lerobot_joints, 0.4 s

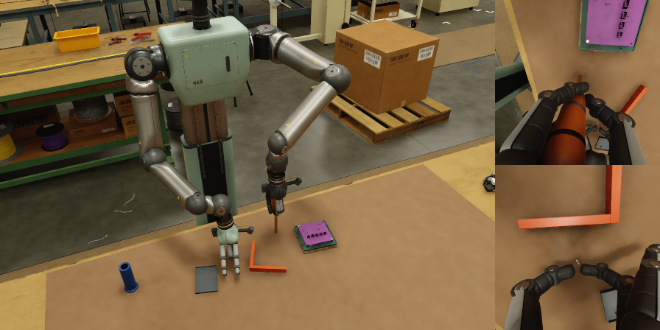R joints 13 8 -25 79 -54 -71 102, 488 -70 20, 12 11 -99, 91 -40 7, 6, tips 0 -13 129, 23 101 131, 0 11 130, -23 102 129. L joints 86 23 -123 102 -58 -7 -22, 433 120 134, -6 0 -100, 99 -14 -6, 22, tips 0 18 145, 23 7 142, 0 -22 148, -23 8 141. Torso joints 883. Base. Camera 1501 -323 1190, -77 25 -59, 34 94 -5
{"right_j1.pos": 13.4, "right_j2.pos": 8.2, "right_j3.pos": -25.1, "right_j4.pos": 78.6, "right_j5.pos": -54.0, "right_j6.pos": -70.6, "right_j7.pos": 101.6, "right_grip.pos": 5, "right_thumb_x.pos": 0.0, "right_thumb_y.pos": -12.7, "right_thumb_z.pos": 128.5, "right_index_x.pos": 23.0, "right_index_y.pos": 100.9, "right_index_z.pos": 130.8, "right_middle_x.pos": 0.0, "right_middle_y.pos": 11.2, "right_middle_z.pos": 130.3, "right_ring_x.pos": -23.0, "right_ring_y.pos": 102.2, "right_ring_z.pos": 128.9, "left_j1.pos": 86.2, "left_j2.pos": 23.4, "left_j3.pos": -122.6, "left_j4.pos": 102.0, "left_j5.pos": -58.0, "left_j6.pos": -7.0, "left_j7.pos": -21.6, "left_grip.pos": 17, "left_thumb_x.pos": 0.0, "left_thumb_y.pos": 17.8, "left_thumb_z.pos": 145.1, "left_index_x.pos": 23.0, "left_index_y.pos": 7.5, "left_index_z.pos": 142.0, "left_middle_x.pos": 0.0, "left_middle_y.pos": -21.6, "left_middle_z.pos": 148.2, "left_ring_x.pos": -23.0, "left_ring_y.pos": 7.6, "left_ring_z.pos": 140.9, "t1.pos": 883.3, "forward.pos": 0.0, "left.pos": 0.0, "turn_left.pos": 0.0}

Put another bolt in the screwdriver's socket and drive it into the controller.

{"right_j1.pos": 16.1, "right_j2.pos": 9.7, "right_j3.pos": -28.0, "right_j4.pos": 75.2, "right_j5.pos": -56.1, "right_j6.pos": -66.4, "right_j7.pos": 97.1, "right_grip.pos": 5, "right_thumb_x.pos": 0.0, "right_thumb_y.pos": -12.5, "right_thumb_z.pos": 128.7, "right_index_x.pos": 23.0, "right_index_y.pos": 103.2, "right_index_z.pos": 128.5, "right_middle_x.pos": 0.0, "right_middle_y.pos": 10.8, "right_middle_z.pos": 130.5, "right_ring_x.pos": -23.0, "right_ring_y.pos": 102.3, "right_ring_z.pos": 128.8, "left_j1.pos": 86.3, "left_j2.pos": 23.5, "left_j3.pos": -122.5, "left_j4.pos": 102.1, "left_j5.pos": -58.1, "left_j6.pos": -7.0, "left_j7.pos": -21.5, "left_grip.pos": 5, "left_thumb_x.pos": 0.0, "left_thumb_y.pos": -1.3, "left_thumb_z.pos": 137.0, "left_index_x.pos": 23.0, "left_index_y.pos": 9.4, "left_index_z.pos": 140.1, "left_middle_x.pos": 0.0, "left_middle_y.pos": 8.4, "left_middle_z.pos": 134.2, "left_ring_x.pos": -23.0, "left_ring_y.pos": 7.7, "left_ring_z.pos": 140.9, "t1.pos": 883.2, "forward.pos": 0.0, "left.pos": 0.0, "turn_left.pos": 0.0}
